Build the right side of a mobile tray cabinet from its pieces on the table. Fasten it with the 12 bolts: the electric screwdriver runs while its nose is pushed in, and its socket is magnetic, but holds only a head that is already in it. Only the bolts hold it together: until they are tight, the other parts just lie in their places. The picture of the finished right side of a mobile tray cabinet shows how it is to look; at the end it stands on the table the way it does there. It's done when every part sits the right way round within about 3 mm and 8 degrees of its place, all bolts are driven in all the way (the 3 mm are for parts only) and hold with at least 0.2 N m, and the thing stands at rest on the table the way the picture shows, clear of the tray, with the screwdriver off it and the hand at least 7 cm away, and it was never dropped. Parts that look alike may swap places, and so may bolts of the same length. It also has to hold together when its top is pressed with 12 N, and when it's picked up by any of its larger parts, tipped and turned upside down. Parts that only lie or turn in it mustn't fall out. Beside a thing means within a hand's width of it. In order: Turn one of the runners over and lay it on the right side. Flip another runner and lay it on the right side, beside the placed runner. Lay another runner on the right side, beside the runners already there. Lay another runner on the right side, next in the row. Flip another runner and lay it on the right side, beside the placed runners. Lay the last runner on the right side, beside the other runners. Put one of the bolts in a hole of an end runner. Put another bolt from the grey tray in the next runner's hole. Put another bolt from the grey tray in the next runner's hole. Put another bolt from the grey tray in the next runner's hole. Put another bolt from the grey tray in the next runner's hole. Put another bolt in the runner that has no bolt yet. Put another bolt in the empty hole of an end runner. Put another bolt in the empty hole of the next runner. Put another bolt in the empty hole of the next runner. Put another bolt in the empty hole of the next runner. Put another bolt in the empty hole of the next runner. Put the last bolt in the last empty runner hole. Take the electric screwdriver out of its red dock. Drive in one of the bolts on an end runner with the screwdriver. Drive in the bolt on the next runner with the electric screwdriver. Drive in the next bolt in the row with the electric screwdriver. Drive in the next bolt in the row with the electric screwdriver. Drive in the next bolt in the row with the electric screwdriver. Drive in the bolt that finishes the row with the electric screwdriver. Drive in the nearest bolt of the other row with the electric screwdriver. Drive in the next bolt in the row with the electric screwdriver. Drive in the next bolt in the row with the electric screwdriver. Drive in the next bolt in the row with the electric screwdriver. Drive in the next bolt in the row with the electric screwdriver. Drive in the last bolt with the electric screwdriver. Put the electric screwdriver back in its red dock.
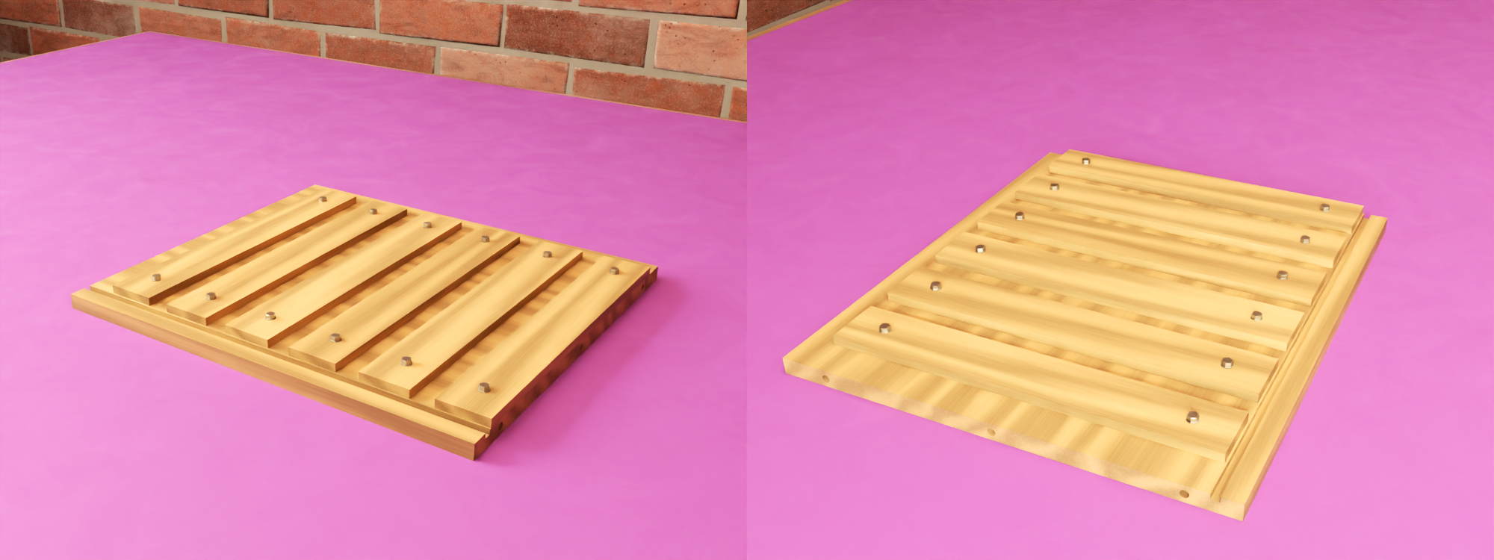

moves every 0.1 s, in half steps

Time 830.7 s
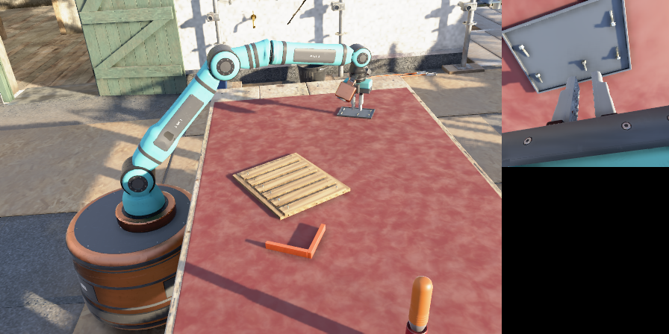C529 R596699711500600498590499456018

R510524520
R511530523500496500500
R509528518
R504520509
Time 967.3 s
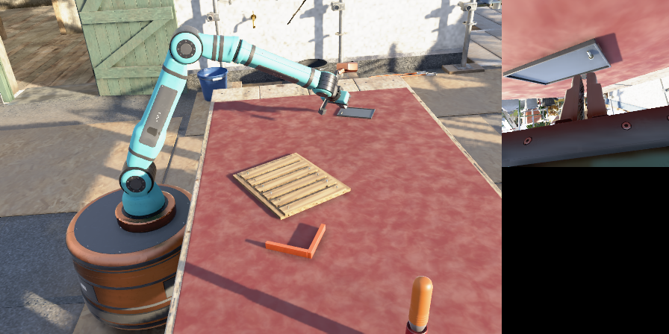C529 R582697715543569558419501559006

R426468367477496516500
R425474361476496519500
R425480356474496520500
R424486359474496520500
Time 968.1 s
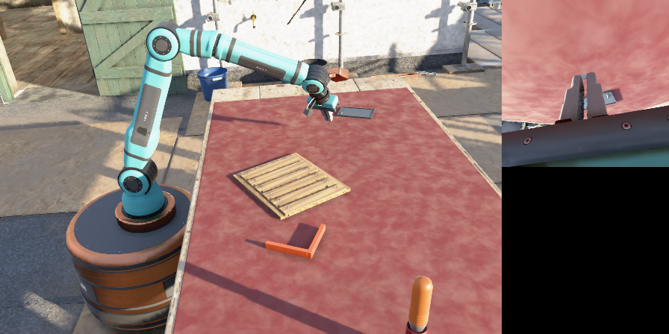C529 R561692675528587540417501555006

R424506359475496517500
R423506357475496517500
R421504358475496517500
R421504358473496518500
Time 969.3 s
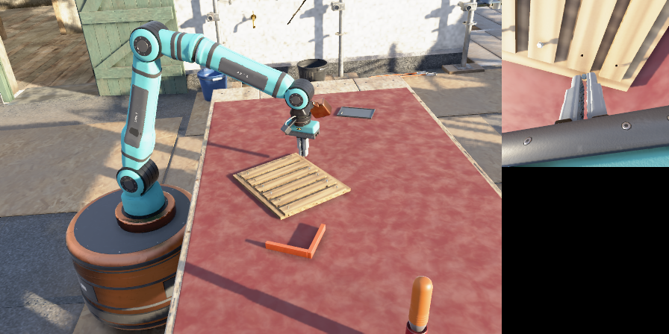C529 R529697614504600506413500550006

R488512479
R493506490496500502500
hold
hold
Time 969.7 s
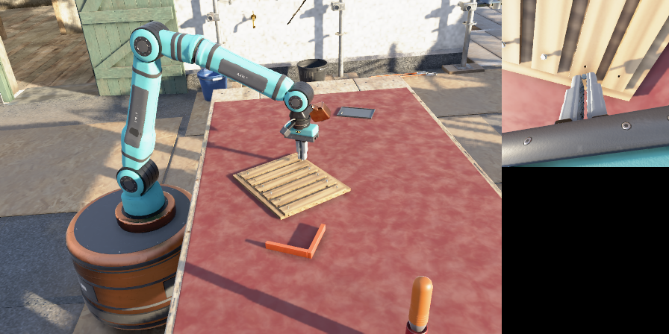C529 R528698611502600503413500550006

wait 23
R497498499
R495502494
R492506493
R492508493
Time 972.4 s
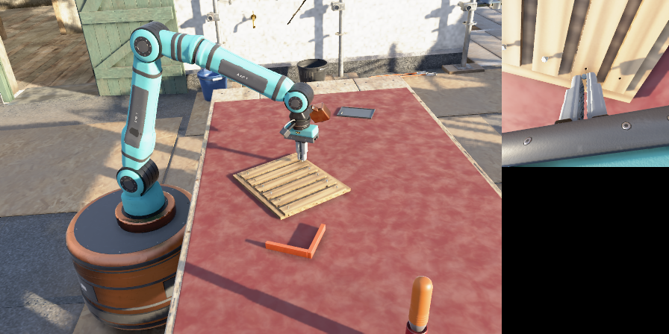C529 R528699610502600503413500550006

R493508495
R494506496
R495504498
hold
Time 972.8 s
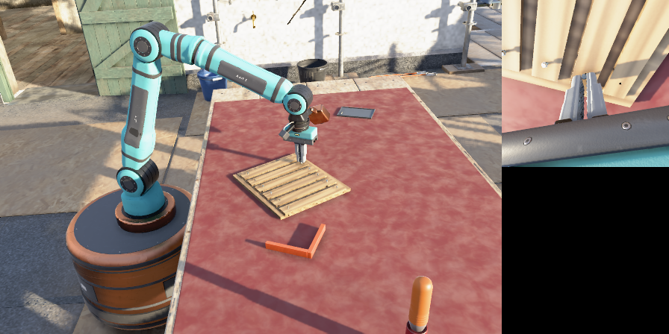C529 R527700609502600503413500550006

R496504500495500503500
R496504500487500506500
R496506500478500513500
R495506503469500519500
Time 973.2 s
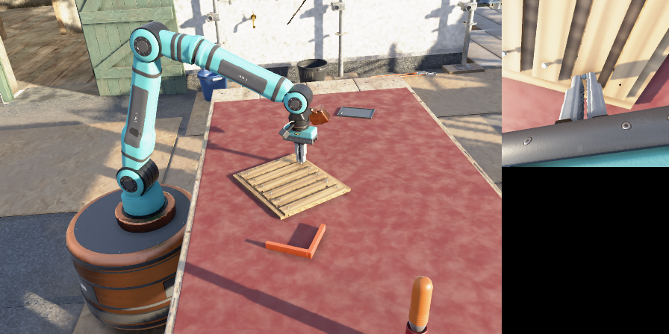C529 R527700609500600498413501550006

R497506504462500523500
R498506505459500525500
R502502504457500526500
R502502504458500523500
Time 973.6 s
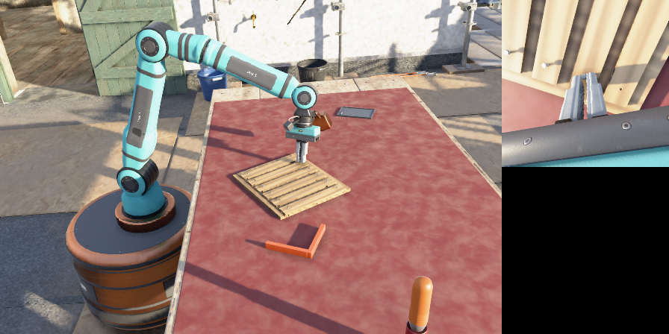C529 R526701610488597478413500549006

R502502504465500519500
R502500504477500511500
R501498502487500506500
R501498502
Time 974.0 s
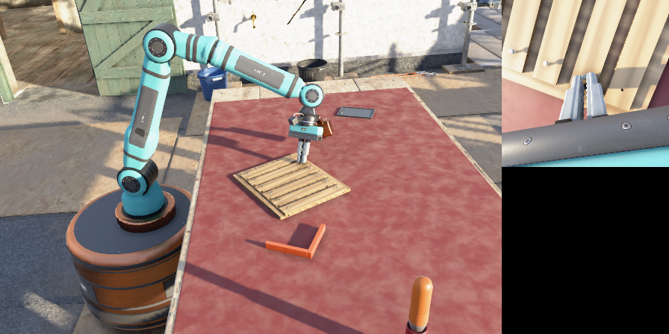C529 R527702610479591463413500550006

hold
hold
hold
hold
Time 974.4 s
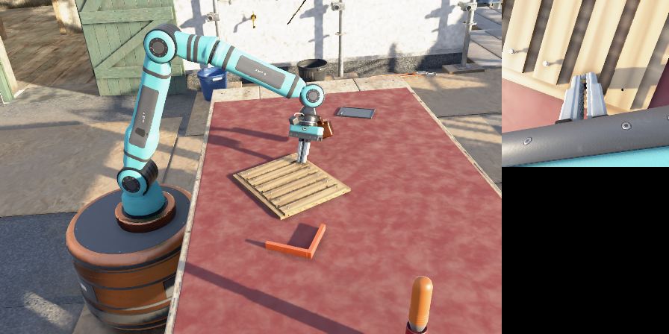C529 R527702610479590462413500550006

hold
hold
hold
hold
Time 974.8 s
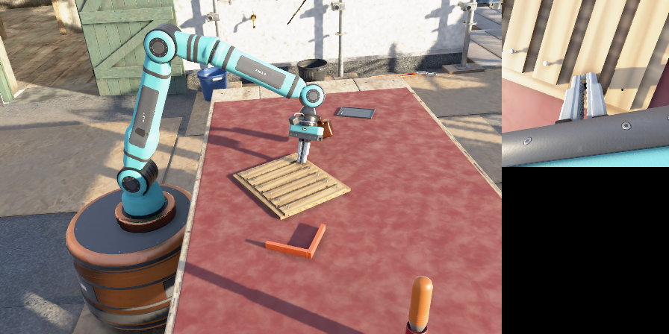C529 R527702610479590462413500550006

hold
hold
hold
hold
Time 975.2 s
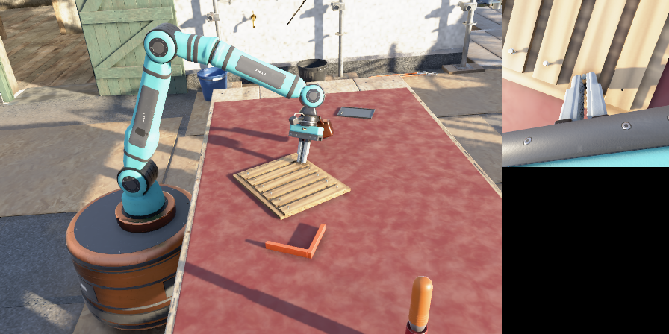C529 R527702610479590462413500550006

hold
hold
hold
hold
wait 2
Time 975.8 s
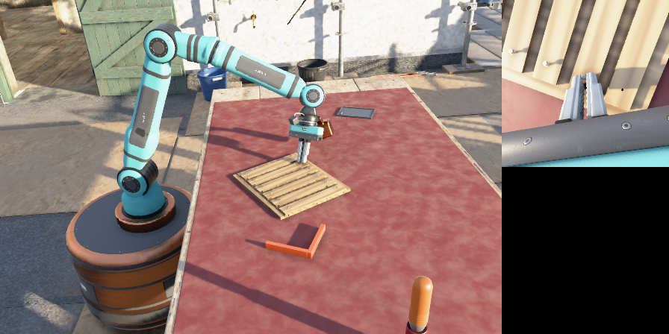C529 R527702610479590462413500550006

hold
hold
hold
hold
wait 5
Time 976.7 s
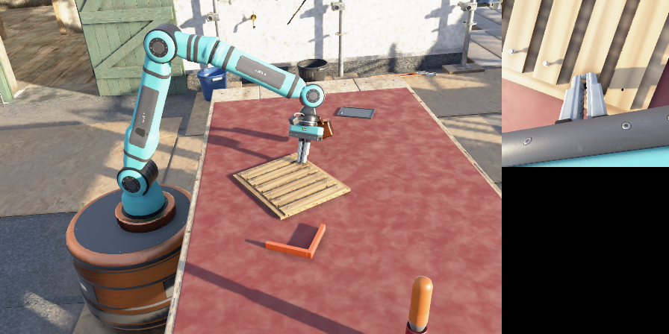C529 R527702610479590462413500550006

hold
hold
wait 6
R501496502501498497514
R501496502501498497503
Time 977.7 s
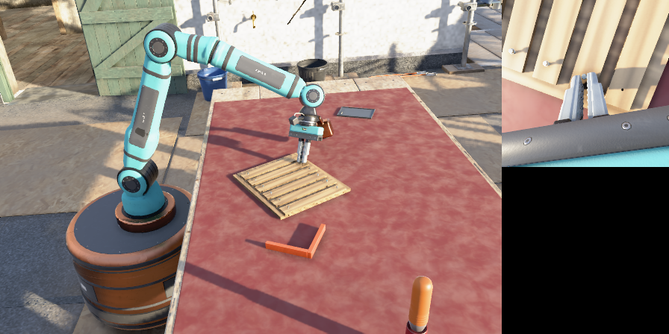C529 R527702610479590462413500549011

R498496501501498497508
R497496499500500500500
hold
R499486503
